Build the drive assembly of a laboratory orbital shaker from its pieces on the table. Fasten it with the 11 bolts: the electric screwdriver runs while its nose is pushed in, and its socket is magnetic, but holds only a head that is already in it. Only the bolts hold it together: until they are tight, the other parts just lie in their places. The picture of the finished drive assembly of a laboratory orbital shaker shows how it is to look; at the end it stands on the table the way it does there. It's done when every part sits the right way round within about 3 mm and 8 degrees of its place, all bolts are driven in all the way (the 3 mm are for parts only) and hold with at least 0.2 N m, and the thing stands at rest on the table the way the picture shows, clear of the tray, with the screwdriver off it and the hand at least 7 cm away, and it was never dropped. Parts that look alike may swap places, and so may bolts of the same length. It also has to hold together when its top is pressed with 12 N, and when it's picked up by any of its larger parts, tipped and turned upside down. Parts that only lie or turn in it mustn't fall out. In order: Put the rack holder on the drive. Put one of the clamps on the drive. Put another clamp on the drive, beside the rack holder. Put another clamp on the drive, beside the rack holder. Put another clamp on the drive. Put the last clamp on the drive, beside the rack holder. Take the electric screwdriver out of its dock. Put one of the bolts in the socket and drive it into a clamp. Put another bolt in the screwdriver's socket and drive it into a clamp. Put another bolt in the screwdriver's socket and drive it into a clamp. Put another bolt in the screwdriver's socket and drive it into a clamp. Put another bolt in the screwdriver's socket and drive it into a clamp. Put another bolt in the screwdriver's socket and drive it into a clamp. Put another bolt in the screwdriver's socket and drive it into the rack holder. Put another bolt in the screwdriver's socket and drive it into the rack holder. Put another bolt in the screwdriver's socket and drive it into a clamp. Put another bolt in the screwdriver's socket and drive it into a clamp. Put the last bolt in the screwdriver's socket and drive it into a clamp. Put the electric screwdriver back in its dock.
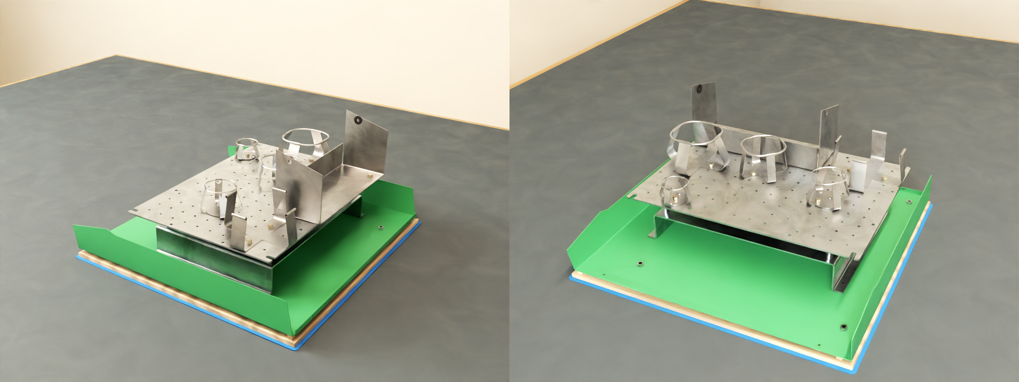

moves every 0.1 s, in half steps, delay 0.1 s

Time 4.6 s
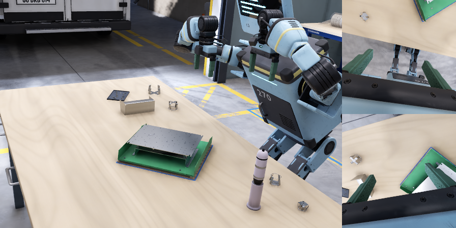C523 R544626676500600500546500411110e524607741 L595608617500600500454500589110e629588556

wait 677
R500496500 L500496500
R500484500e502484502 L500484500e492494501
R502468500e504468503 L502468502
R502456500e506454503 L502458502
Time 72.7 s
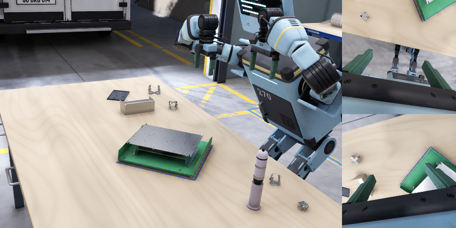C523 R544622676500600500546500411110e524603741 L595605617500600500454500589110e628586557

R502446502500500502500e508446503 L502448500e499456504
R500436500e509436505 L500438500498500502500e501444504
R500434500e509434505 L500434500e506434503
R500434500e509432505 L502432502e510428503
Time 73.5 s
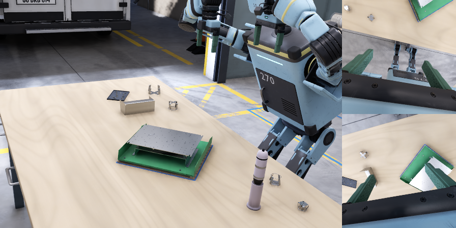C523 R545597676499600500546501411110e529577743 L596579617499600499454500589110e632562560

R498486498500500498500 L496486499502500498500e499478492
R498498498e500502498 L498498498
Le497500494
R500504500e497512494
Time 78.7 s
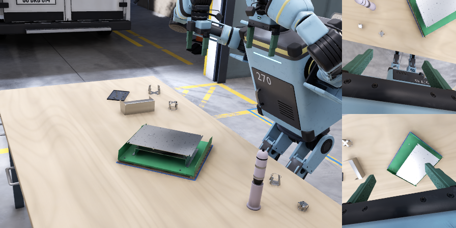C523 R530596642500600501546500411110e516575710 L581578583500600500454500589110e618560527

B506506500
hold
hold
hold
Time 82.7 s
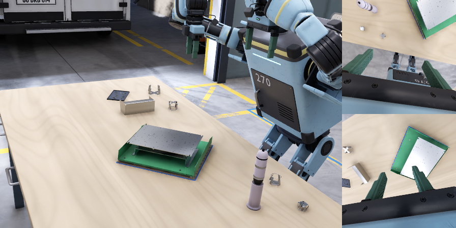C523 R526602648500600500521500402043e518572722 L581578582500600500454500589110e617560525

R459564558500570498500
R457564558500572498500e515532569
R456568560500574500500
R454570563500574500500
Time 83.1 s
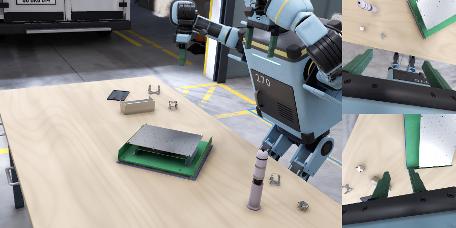C523 R517615660501600500468500405041e521579737 L581577582500600500454500589110e617559525

R454572565500572500500
R454564563500572500500
R456566562500574500500
R456566560500574500500
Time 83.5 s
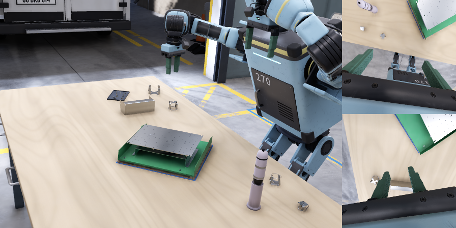C523 R507631674501600499423500436041e527587750 L581578582500600500454500589110e617560525

R454568563500572500500
R452566563500572500500
R452564563500572500500
R454562563500574500500
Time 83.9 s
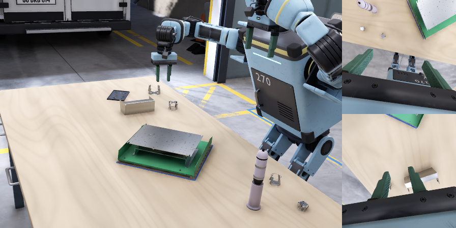C523 R497645688501600499401501486041e533593757 L581578582500600500454500589110e617560525

R456560562500574500500
R458562562500572500500
R456566564500572500500
R454566565500572500500
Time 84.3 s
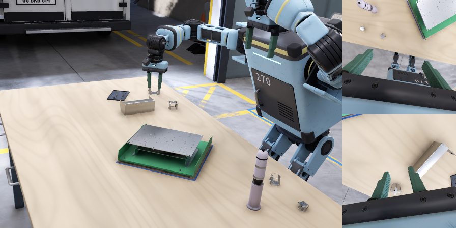C523 R487659701501600499408501540041e536597762 L581578582500600500454500589110e617560525

R454562563500570500500
R457554554500564500500
R465544543500552500500e495502495
R476534531500540500500
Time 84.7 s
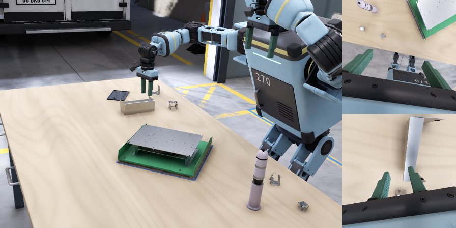C523 R478672714501600498439502579041e536599761 L581578582500600500454500589110e617560525

R485522520500526502500
R493516511502514502500
R497506506502506500500
R500502502500502500500
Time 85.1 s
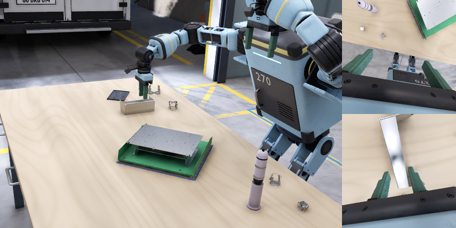C523 R475676718500600499454501589041e536599761 L581578582500600500454500589110e617560525

hold
hold
hold
hold
R500506500
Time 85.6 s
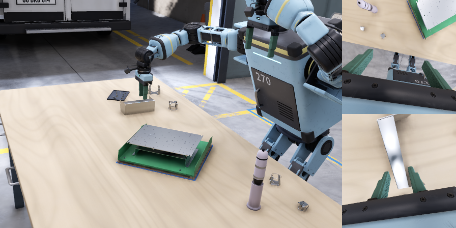C523 R475676718500600499454501589041e536599761 L581578582500600500454500589110e617560525

R500516498
R502532498
R504544497500500498500
R502542498
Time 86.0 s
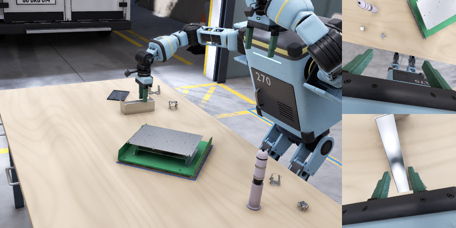C523 R476683718501600499454502589041e535601760 L581578582500600500454500589110e617560525

R500528498
R500514500
R500504500
hold
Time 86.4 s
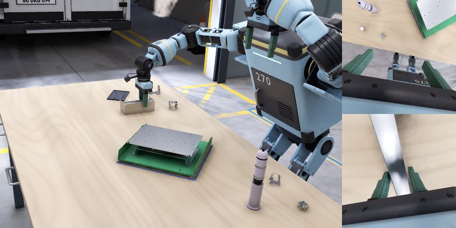C523 R476687718501600499454502589041e534602759 L581578582500600500454500589110e617560525

R500500498500500500480
hold
hold
hold
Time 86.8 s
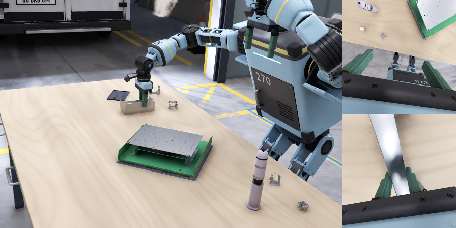C523 R476687717501600499454502589030e534602759 L581578582500600500454500589110e617560525

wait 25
R500498500
R500492500
R500482500
R500470498500498500500
R503464494498492500500
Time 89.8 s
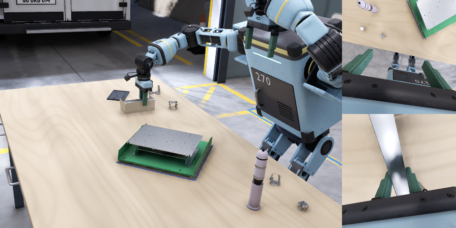C523 R476683717501600499454502589030e535601759 L581578582500600500454500589110e617560525

R512464480496482503500
R518468465493472505500
R527468446489458506500
R536466435484448504500
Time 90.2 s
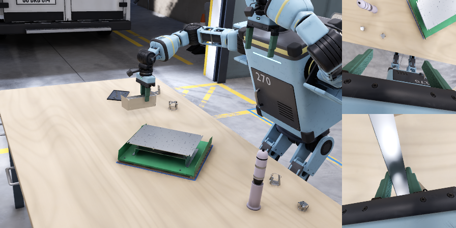C523 R480676710499600494436505577030e537600762 L581578582500600500454500589110e617560525

R542458424483440506500
R546452417481436509500
R548450417481432513500
R546452419482432515500e498488498 L500500500500500500460
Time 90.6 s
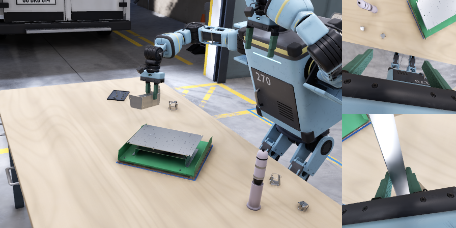C523 R489667693499598480408507538030e538599763 L581578582500600500454500589110e617560525

R544452418482434517500 L495504505502502502460
R541454416480434517500 L485512510506504503460e504504497
R542454418481436521500e486494488 L472522518513506506460e512500496
R544450418481436523500 L461530527520510512460e511502492
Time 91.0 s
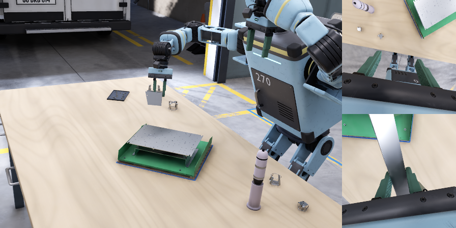C523 R498657675499594466401495488030e535597761 L577580585498600505456494590061e618560525

R546446419481436527500e483490482 L450540537526514515460
R548452417481438527500 L441554542531516518471e486548486
R543456416484440528500 L434564547535518518500
R537442410480440533500 L436550553535520522500e476570487
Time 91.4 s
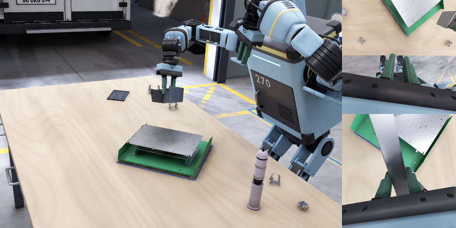C523 R507646657499589454421471447030e531594756 L565590594488595527469470590018e616568522

R541458414482440533500 L432562553537520521500
R539456414480442535500 L430558554537520521500
R539450416481444539500 L434552553535518520500
R544452420481446541500 L442552548533516518500
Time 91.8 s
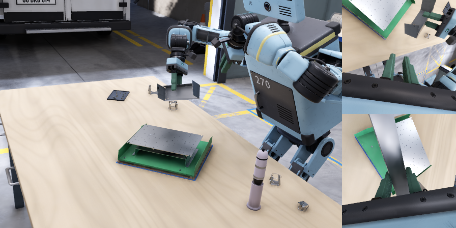C523 R516636638499582442461446425030e524594747 L551603605481583553488444582018e608587522

R544450422481448541500 L455544540526512515500
R542454424483450539500e477486449 L466538533520510512500
R536462435484458534500 L474538532513506508500
R525470448488468528500 L482536531
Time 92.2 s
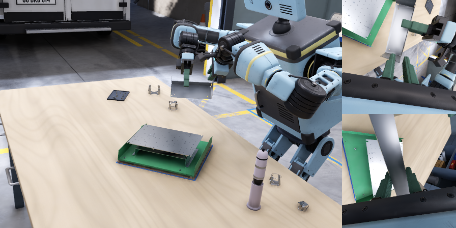C523 R525626622499573432508432427030e519591736 L543611613479572566500432573018e605596524

R518488469492478517500 L491534525502500500500
R512484480493486511500 L496514517
R507492491 L499508508
hold
